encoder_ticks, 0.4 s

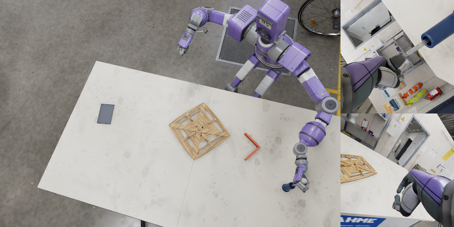R joints 21 65 40 132 73 -78 16, 439 -351 252, 25 5 -97, 95 17 26, 0, tips 17 37 107, 18 58 108, 6 43 74, -10 41 66. L joints 78 78 -57 75 -15 -39 14, 569 715 216, 17 98 -4, -98 17 4, 0, tips 35 -64 102, 20 -39 67, 5 -38 66, -9 -35 60. Torso joints 355. Base. Camera 1191 378 1689, -25 -31 -92, -72 69 -3
2290,2785,2505,3549,2875,1165,2233,0,17,37,107,18,58,108,6,43,74,-10,41,66,2933,2933,1401,2906,1882,1602,2205,0,35,-64,102,20,-39,67,5,-38,66,-9,-35,60,355,0,0,2048

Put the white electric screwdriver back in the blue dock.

2289,2784,2506,3549,2875,1164,2232,0,17,37,106,18,57,108,6,43,74,-10,40,65,2881,2888,1403,2855,1799,1600,2294,0,34,-64,102,21,-47,57,6,-46,60,-11,-42,53,355,0,0,2048
